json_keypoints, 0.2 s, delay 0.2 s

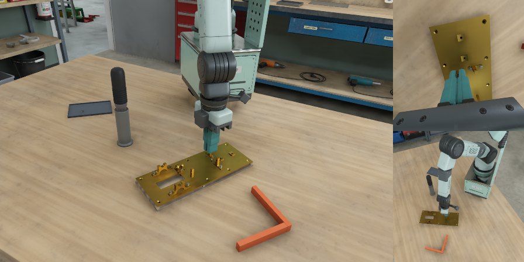R 149 371 59, -1 0 -100, -30 95 0, 5. Camera 400 960 506, -28 -80 -53, -95 31 4
{"arm": {"points": [150.2, 371.0, 178.5, 152.8, 359.4, 58.5, 145.4, 383.1, 58.6]}}

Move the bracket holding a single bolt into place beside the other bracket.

{"arm": {"points": [150.5, 371.2, 176.0, 152.6, 361.9, 56.0, 146.5, 381.0, 56.1]}}
